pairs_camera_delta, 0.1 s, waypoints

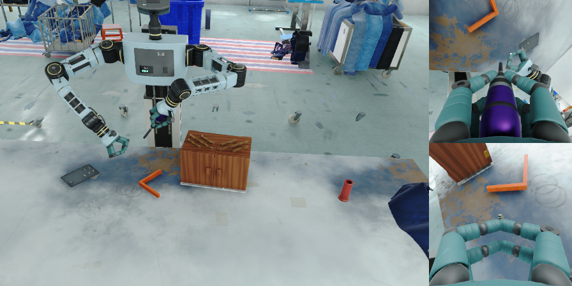R -429 54 1652, 65 72 26, -52 66 -54, 0, tips 19 -5 108, 19 4 108, -19 6 108, -19 -6 108. L -263 -94 1536, -57 58 59, -78 -17 -60, 9, tips 18 13 130, 19 -13 130, -19 -6 129, -19 6 130. Base. Camera 1832, 5 -83 -56

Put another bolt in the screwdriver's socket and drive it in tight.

R: position x=+8 y=-5 z=+4 rotation rx=-5.4 ry=-4.3 rz=-3.6 grip=+1 thumb thumb_x=+0 thumb_y=+3 thumb_z=-2 index index_x=+0 index_y=-4 index_z=-3 middle middle_x=+0 middle_y=-5 middle_z=-3 ring ring_x=+0 ring_y=+5 ring_z=-3 | L: position x=-18 y=+25 z=+22 rotation rx=+2.5 ry=-4.2 rz=+1.9 grip=-9 thumb thumb_x=-2 thumb_y=-26 thumb_z=-16 index index_x=+6 index_y=+41 index_z=-35 middle middle_x=+8 middle_y=+23 middle_z=-14 ring ring_x=+8 ring_y=-27 ring_z=-19 | base forward=+0 left=-1 turn_left=+0.0
